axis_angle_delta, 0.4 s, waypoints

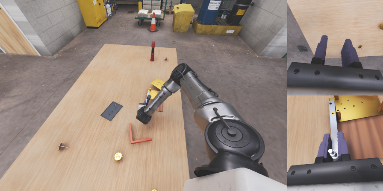R 388 -528 43, 27 -86 -44, -95 -30 0, 14. L 449 250 398, 0 0 -100, 3 -100 0, 32. Base. Head -65 50. Camera 193 -70 727, 28 -58 -76, -90 -43 0

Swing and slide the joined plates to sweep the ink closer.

right position: -0.1 -0.1 0.0; rotation: -0.29 0.25 -0.92 0.1; gripper: 0.0
left position: 0.0 0.0 0.0
base: 0.0 0.0 0.0
